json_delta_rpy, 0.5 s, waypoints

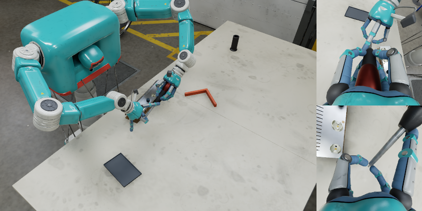R 458 -4 79, 25 56 -79, 91 -41 -1, 10, tips 0 -12 111, 91 0 113, 0 11 111, -91 0 113. L 476 87 157, -11 -77 -63, -59 -46 66, 22, tips 0 19 121, 18 0 122, 0 -17 121, -18 0 121. Base. Camera 1098 -713 1091, -45 56 -70, 78 63 0

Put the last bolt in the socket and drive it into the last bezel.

{"right": {"position": {"x": -0.7, "y": 0.8, "z": 0.7}, "rotation": {"roll": 0.0, "pitch": -0.1, "yaw": 0.2}, "thumb": {"thumb_x": 0.0, "thumb_y": 0.8, "thumb_z": 0.3}, "index": {"index_x": 9.9, "index_y": 0.0, "index_z": -8.9}, "middle": {"middle_x": 0.0, "middle_y": 0.1, "middle_z": 0.1}, "ring": {"ring_x": -1.9, "ring_y": 0.0, "ring_z": -1.9}}, "left": {"position": {"x": 4.4, "y": 17.4, "z": 14.7}, "rotation": {"roll": 0.0, "pitch": -0.2, "yaw": 0.1}, "grip": 0.06, "thumb": {"thumb_x": -1.0, "thumb_y": -21.0, "thumb_z": -12.9}, "index": {"index_x": -30.0, "index_y": 3.0, "index_z": -21.0}, "middle": {"middle_x": -6.0, "middle_y": 30.0, "middle_z": -22.0}, "ring": {"ring_x": 33.0, "ring_y": 3.0, "ring_z": -24.0}}, "base": {"forward": -0.2, "left": 0.0, "turn_left": 0.0}}
